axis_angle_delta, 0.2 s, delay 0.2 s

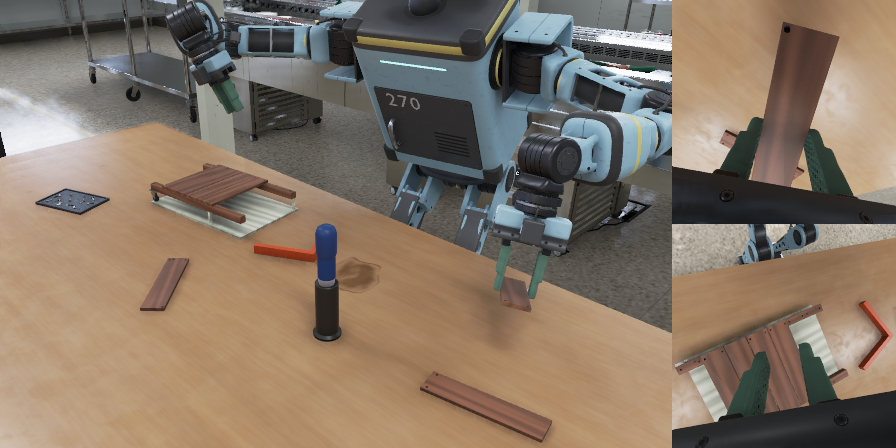R 427 -325 234, -22 37 -90, 22 92 32, 30. L 585 430 98, 33 -1 -94, -31 94 -12, 42. Base. Camera 1426 682 619, -73 -52 -44, -58 81 0

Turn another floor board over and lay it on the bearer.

right position: -0.5 3.5 -0.1; rotation: 0.81 0.57 -0.14 17.5
left position: 2.0 -9.8 2.2; rotation: -0.07 -0.72 -0.70 23.5; gripper: 3.5
